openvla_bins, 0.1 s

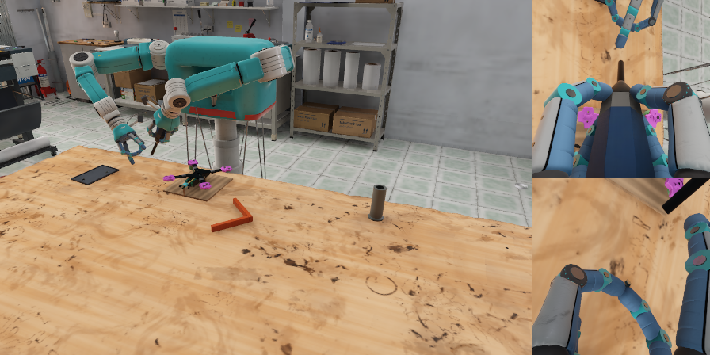R -487 -85 1426, 55 84 3, -64 44 -63, 0, tips 0 -5 111, 76 0 122, 0 6 110, -75 0 122. L -362 -147 1286, -45 49 75, -35 -87 36, 27, tips 0 20 122, 20 0 122, 0 -20 122, -20 0 122. Base. Camera 635, 0 -90 -44

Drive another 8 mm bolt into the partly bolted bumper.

130 128 127 122 121 127 0 128 128 128 128 128 128 128 128 128 128 128 128 122 130 124 130 130 135 25 128 128 128 128 128 128 128 128 128 128 128 128 128 128 128
